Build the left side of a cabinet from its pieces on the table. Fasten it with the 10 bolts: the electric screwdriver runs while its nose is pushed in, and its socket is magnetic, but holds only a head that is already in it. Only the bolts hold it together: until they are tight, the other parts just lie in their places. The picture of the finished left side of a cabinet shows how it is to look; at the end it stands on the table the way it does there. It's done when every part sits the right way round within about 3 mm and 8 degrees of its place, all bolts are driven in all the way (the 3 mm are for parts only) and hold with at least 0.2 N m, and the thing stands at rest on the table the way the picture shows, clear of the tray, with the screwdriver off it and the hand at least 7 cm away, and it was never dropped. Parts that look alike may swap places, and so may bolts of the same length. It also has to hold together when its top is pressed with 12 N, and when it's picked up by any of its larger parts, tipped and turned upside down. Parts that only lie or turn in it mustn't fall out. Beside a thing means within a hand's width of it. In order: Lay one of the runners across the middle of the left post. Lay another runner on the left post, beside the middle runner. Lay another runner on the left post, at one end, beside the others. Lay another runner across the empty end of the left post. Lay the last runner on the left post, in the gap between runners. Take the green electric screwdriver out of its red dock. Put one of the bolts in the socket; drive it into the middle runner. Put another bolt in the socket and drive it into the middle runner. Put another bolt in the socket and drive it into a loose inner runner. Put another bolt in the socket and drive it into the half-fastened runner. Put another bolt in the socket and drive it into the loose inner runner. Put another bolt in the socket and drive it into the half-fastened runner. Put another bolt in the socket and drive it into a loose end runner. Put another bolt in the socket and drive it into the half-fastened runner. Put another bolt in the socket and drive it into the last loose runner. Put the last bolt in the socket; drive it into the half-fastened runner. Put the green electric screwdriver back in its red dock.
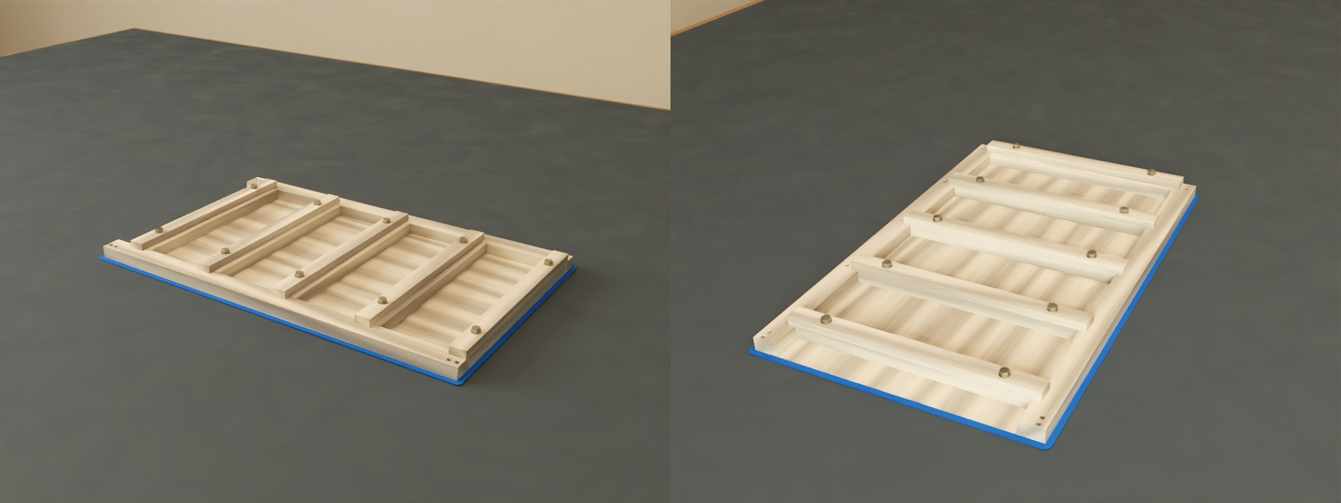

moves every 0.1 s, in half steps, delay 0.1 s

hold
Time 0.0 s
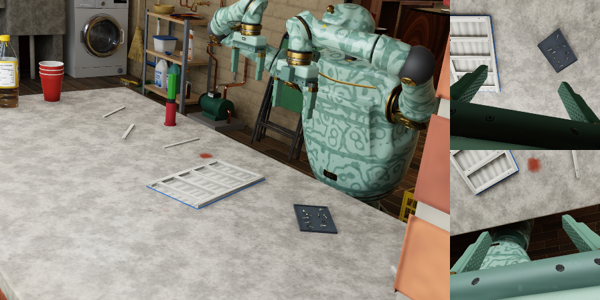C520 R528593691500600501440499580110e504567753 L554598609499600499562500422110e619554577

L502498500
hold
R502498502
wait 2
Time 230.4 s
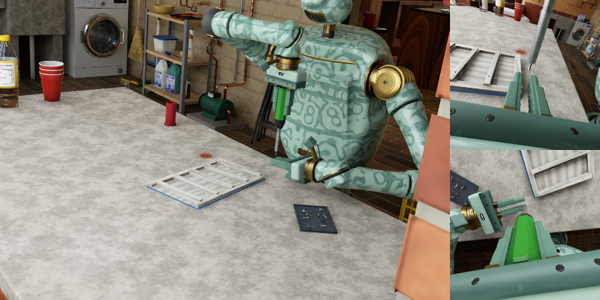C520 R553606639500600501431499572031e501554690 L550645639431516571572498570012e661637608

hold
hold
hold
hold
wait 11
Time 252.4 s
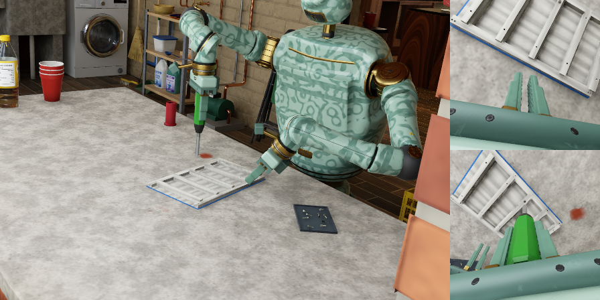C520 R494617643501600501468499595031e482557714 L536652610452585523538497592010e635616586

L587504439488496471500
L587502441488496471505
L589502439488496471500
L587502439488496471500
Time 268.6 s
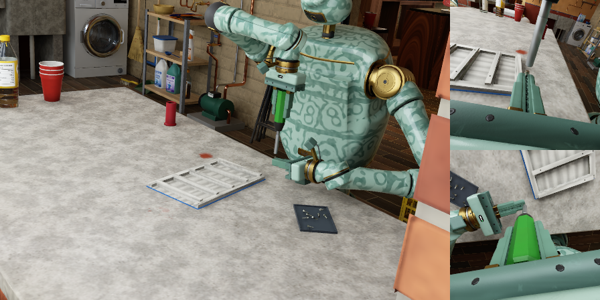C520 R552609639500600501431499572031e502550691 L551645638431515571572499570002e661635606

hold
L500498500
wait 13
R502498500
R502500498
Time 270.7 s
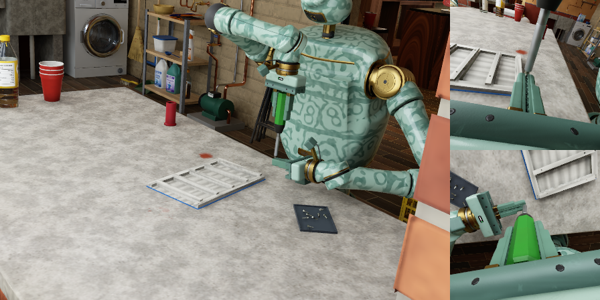C520 R553611638500600501431499572031e502551691 L551645638431515571572499570002e661635606

R502506500
R500506500
hold
hold
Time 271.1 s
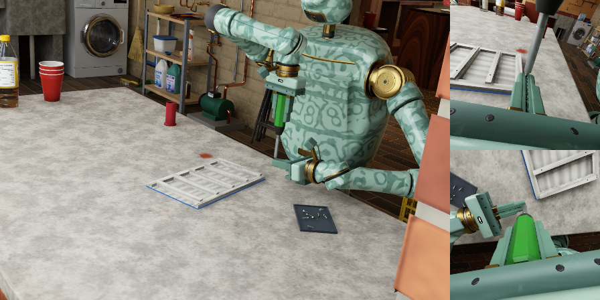C520 R553612638500600502431499572031e502551690 L551645638431516571572499570002e661635606

R502504502
hold
hold
R500504502
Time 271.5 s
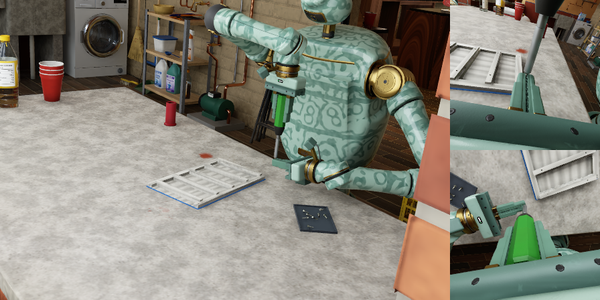C520 R553612638499600502431498572031e502551690 L551645638431516571572499570001e661635606

R500506500
hold
hold
R502502502
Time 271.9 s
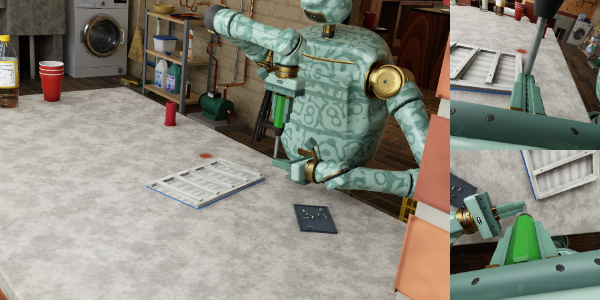C520 R553612638500600502431498572031e502551690 L551645638431516571572499570002e661635606

hold
Re504490504
Le500500504
R502500500e500496500
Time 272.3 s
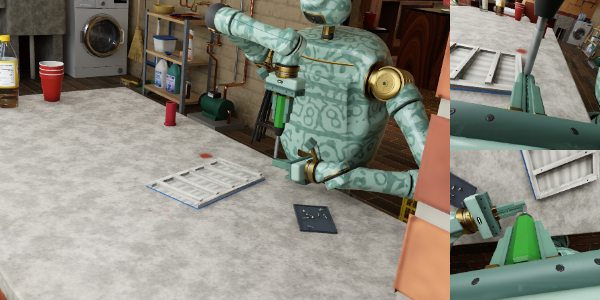C520 R552613638500600502431499572031e503549691 L550645638431516571572499570002e662636605

R504490504 Le500496504
R502492504500500498500e498502502 L502500504
hold
hold
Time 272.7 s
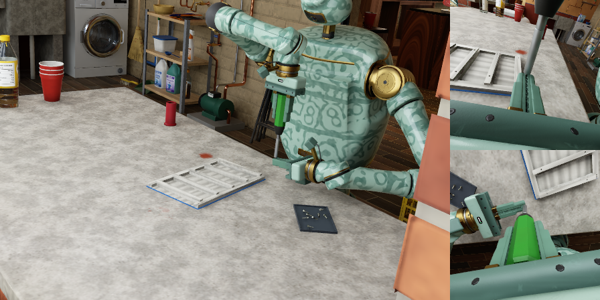C520 R552612638500600502431499572031e503549691 L550645638431515571572499570002e662636606

hold
hold
hold
L500504500500500498515
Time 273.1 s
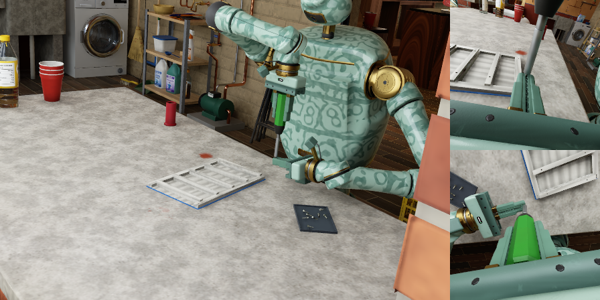C520 R553611638500600502431499572031e503549691 L551644638431515571572499570002e662636606

L500502502500500498510
hold
hold
hold
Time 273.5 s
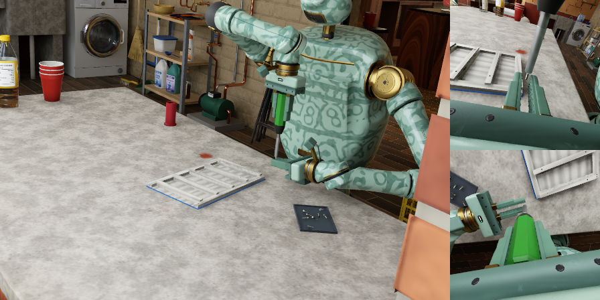C520 R553611638500600502431499572031e503549691 L550645638431516571572498570012e661636606

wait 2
R500492500
R502482502
R502478502
R500478502
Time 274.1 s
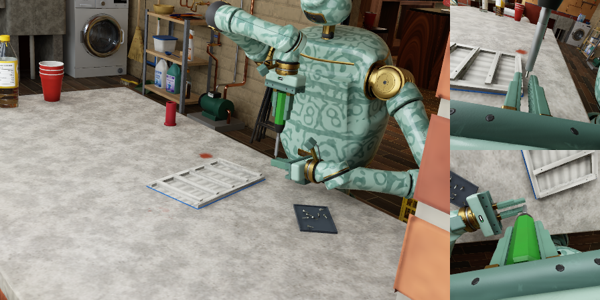C520 R553609639500600501431499572031e503548692 L551645638431516571572498570012e661635606

R500484502
hold
hold
hold
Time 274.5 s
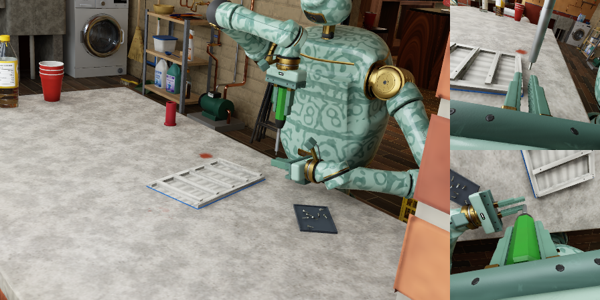C520 R553607639500600502431499572031e503547692 L551645638431516571572498570012e661635606

hold
hold
hold
hold
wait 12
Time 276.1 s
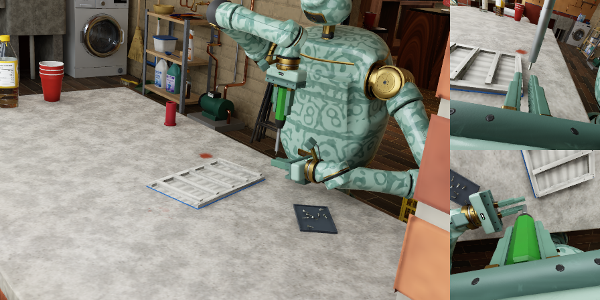C520 R553607639500600501431499572031e503547692 L551645638431516571572498570012e661635606

hold
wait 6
R494496498 L506500496
R484492493 L515500487
R463496484 L505504476496498496503
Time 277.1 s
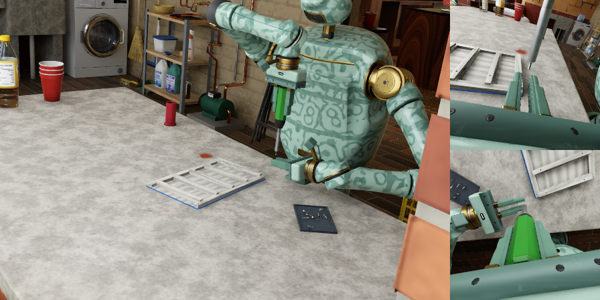C520 R552607638500600502431499572031e503547693 L551645638431516571572498570012e663635605

R439508475 L476508463489492487500
R420516468 L446508457483488477497
R412518466 L424508456480484471500
R412520466 L418508458480482471500
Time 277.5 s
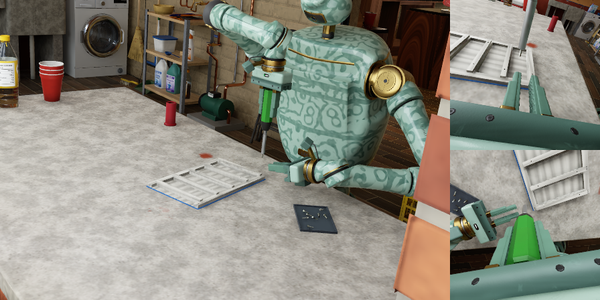C520 R537609632501600502431499572031e499550694 L544647629430531564567496574007e653631598

R414522466 L418508458479480473500
R426532470 L420510458479478473493
R445544477 L420512458479476475500
R469544488 L428518464479478479500
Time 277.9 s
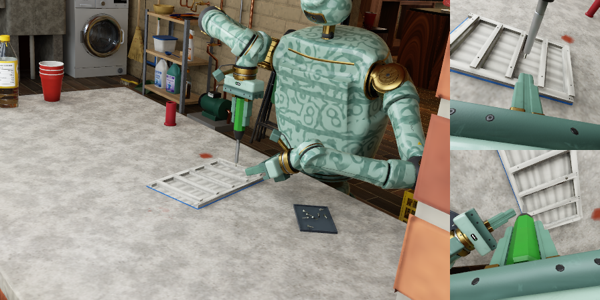C520 R520616625501600502431499572031e497556693 L525649619430554547553495584000e635626592

R492534496 L442524471483482485500
R502520502 L465526480489488491500
R504508502 L488526493494494494500
L498518500
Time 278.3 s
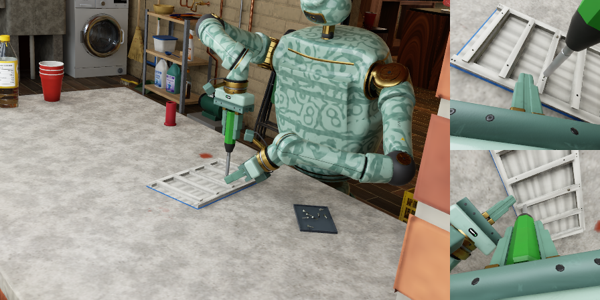C520 R517623623500600502431499572031e496559692 L515654613432565534543499590000e625625592

L502508502
L502502500
hold
hold
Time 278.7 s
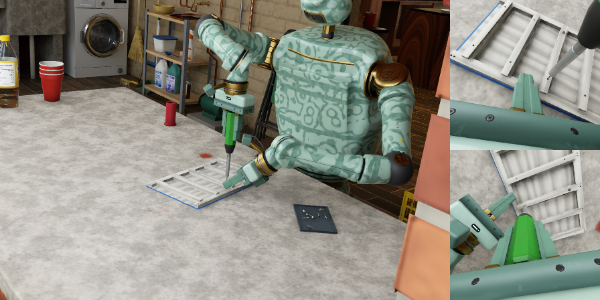C520 R517623623500600502431499572031e496559692 L515656613432566533543499590000e625626592

hold
hold
hold
hold
R500496502
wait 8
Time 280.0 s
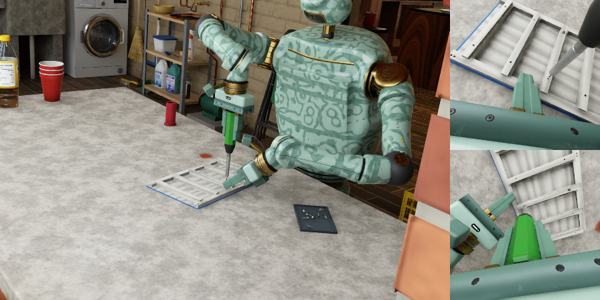C520 R517623623500600502431499572031e496559692 L515656613432566533543499590000e625626592

hold
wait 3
R502500502 L500502502
R502504504 L498508502
R502508504 L498510502
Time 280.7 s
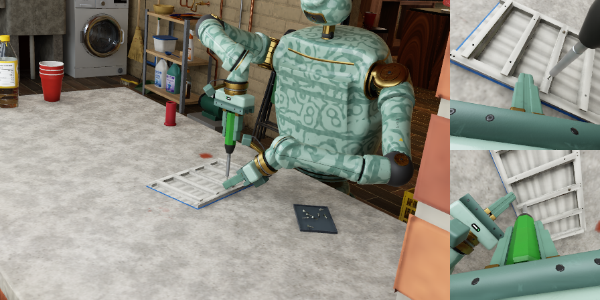C520 R517624624500600502431499572031e496560692 L515657613432566533543499590000e625626592

R502508504 L500510502
R502504504 L502508502
hold
R500498502
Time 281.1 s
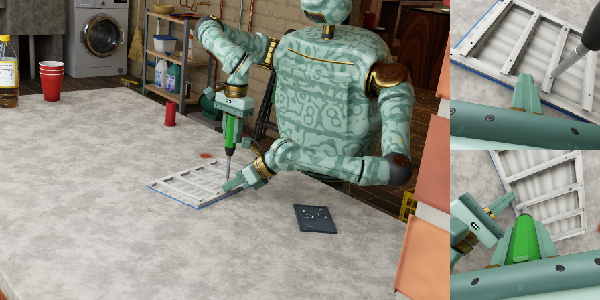C520 R518626624500600502431499572031e495561692 L514659613432565533543500590000e625627593

hold
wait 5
R500500500
R500504500
R502506500
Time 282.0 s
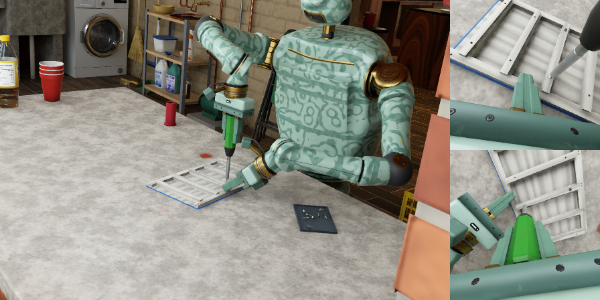C520 R517626624500600502431499572031e495561692 L514659613432565533543500590000e625627593

R502508500
R500510500
R500508502
R500510502
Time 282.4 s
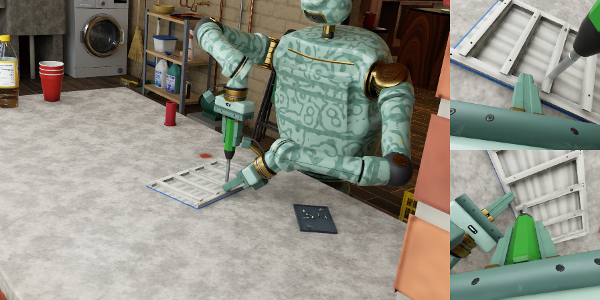C520 R518628624500600502431499572031e495562692 L514659613432565533543500590000e625627593

hold
R500506500
hold
R500508500
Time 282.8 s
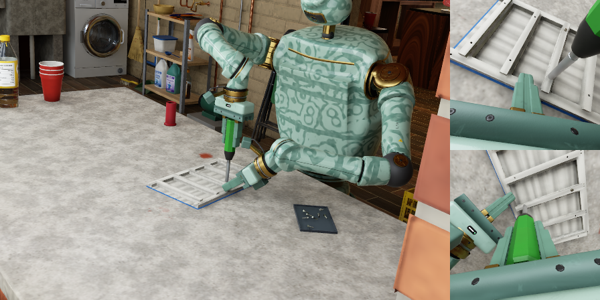C520 R518629624500600502431499572031e495562692 L515659613432565533543500590000e625627593

hold
hold
hold
R500508500
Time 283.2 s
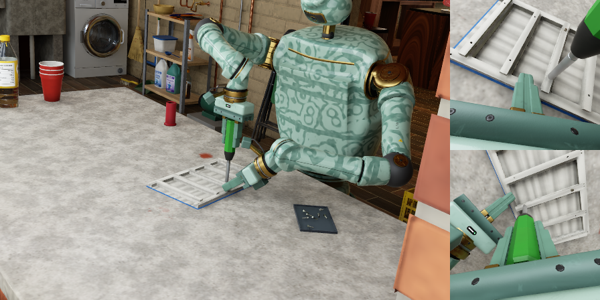C520 R518629624500600502431499572031e495562692 L515659613432565533543500590000e625627593

hold
hold
hold
hold
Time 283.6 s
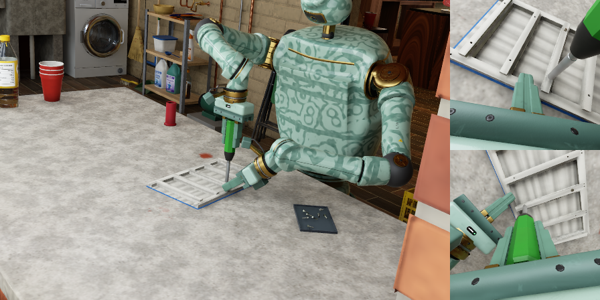C520 R518629624500600502431499572031e495563692 L515659613432565533543500590000e625627593

hold
hold
Re504496500
hold
